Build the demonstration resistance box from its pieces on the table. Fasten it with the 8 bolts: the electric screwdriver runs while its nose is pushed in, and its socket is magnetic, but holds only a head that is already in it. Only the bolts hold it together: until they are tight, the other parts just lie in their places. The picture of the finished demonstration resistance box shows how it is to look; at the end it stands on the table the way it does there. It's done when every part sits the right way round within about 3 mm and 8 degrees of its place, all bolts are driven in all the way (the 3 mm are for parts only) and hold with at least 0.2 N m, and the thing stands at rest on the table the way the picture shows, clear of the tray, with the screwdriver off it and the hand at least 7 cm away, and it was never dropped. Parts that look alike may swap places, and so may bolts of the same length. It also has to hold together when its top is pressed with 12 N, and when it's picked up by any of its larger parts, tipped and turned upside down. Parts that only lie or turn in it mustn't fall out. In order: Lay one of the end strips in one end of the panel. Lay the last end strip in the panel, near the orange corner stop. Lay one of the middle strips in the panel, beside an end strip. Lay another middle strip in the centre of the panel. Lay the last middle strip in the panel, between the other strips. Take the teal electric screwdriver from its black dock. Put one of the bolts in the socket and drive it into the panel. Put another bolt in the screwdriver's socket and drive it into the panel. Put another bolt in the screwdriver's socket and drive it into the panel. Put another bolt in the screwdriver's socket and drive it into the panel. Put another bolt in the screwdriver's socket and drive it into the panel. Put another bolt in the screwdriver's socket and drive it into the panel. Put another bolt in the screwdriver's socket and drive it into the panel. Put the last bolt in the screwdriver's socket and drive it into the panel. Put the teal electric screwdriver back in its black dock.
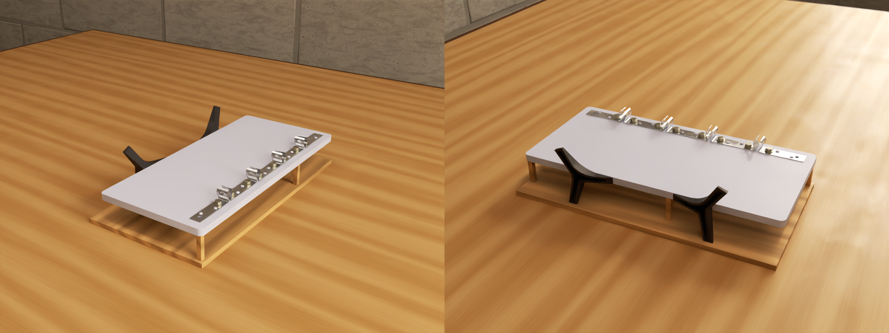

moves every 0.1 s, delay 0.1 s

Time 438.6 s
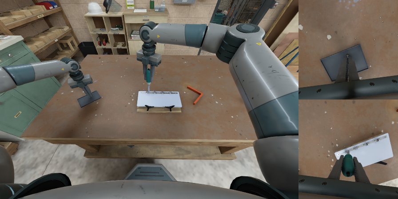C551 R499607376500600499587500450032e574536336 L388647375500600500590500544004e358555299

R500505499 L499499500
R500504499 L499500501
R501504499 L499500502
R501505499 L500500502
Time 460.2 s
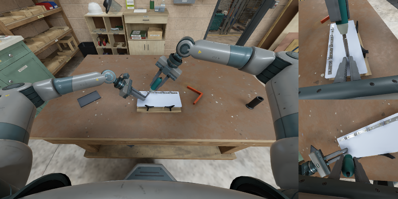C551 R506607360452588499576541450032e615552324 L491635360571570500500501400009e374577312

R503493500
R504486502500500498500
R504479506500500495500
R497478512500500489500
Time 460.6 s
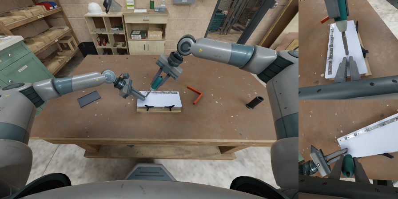C551 R507604360454589499577539450032e614549324 L491635360571570500500501400009e374577312

R486482518500500484500
R477488522500500480500
R473491524500500479500
R473492525501500479500
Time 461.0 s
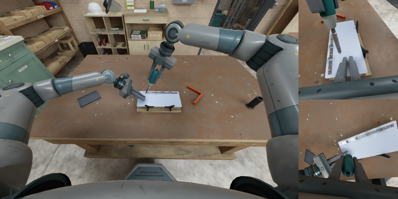C551 R501599367474597498584522450032e595539332 L491635360571570500500501400009e374577312

R474493526501500479500
R478499522501500482500
R483510516501500486500
R491518509501500492500
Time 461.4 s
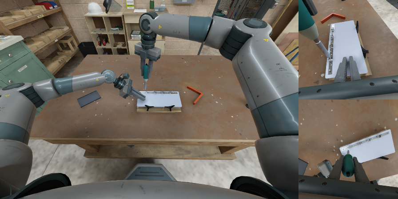C551 R493599375496600498587502450032e571533336 L492635360571570500500501400009e374577312

R497520504
R501514501
R501507499500500500500
hold
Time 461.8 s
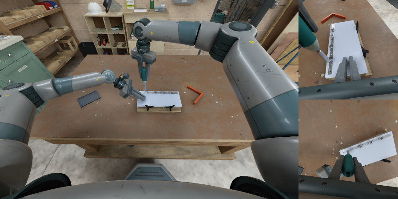C551 R492605376499600499587500450032e568535337 L492635360571570500500501400009e374577312

hold
hold
hold
hold
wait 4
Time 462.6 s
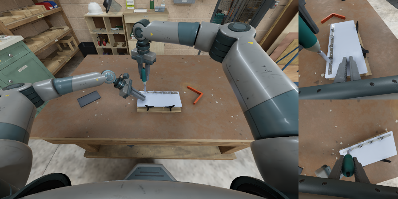C551 R492605376500600499587500450032e567536337 L492635360571570500500501400009e374577312

hold
hold
hold
hold
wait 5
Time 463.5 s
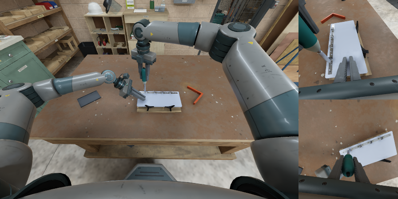C551 R492605376500600499587500450032e567536337 L492635360571570500500501400009e374577312

hold
hold
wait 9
R502501500
R503502500
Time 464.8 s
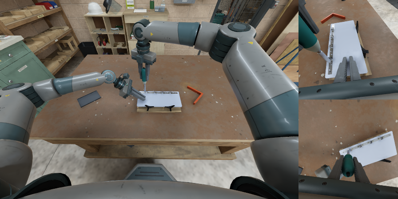C551 R492605376500600499587500450032e567536337 L492635360571570500500501400009e374577312

R503502500
hold
R501501500
R501502499
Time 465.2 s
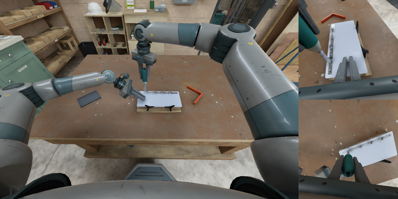C551 R492606377500600499587500450032e568536337 L492635360571570500500501400009e374577312

hold
hold
hold
hold
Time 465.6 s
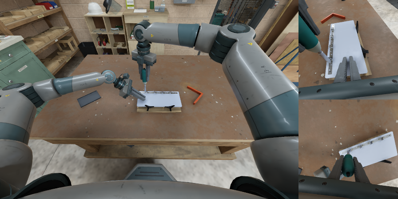C551 R492607377500600499587500450032e568536337 L492635360571570500500501400009e374577312

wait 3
R501499500
R501498500
R501496500
R500494499
hold
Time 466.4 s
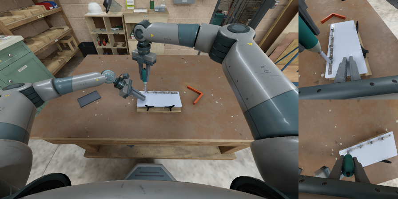C551 R492606377500600499587500450032e568536337 L492635360571570500500501400009e374577312

hold
hold
hold
hold
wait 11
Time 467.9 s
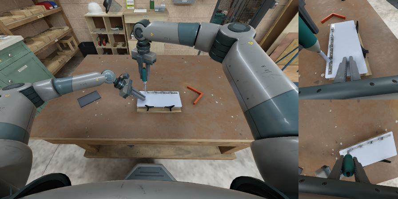C551 R492605377500600499587500450032e568536337 L492635360571570500500501400009e374577312

hold
hold
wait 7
R501500498
R501501498
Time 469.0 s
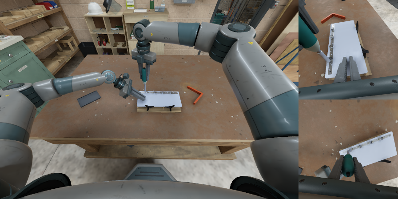C551 R492605377500600499587500450032e568536337 L492635360571570500500501400009e374577312

R501503499
R501503500
R501502500
hold
